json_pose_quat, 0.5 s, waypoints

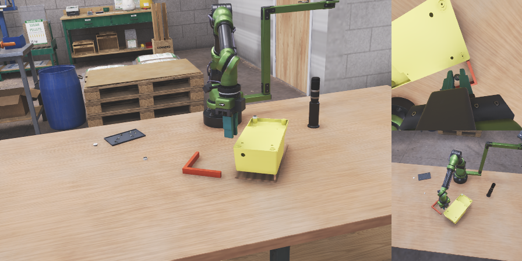R 461 -100 143, -1 0 -100, 71 -71 0, 16. Camera 1510 -410 604, -91 17 -38, 21 97 -7
{"arm": {"position": [0.461, -0.100, 0.143], "rotation": [0.000, -0.924, -0.383, 0.004], "gripper": 0.016}}

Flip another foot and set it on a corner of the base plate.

{"arm": {"position": [0.506, -0.082, 0.149], "rotation": [-0.002, -0.906, -0.424, 0.001], "gripper": 0.013}}
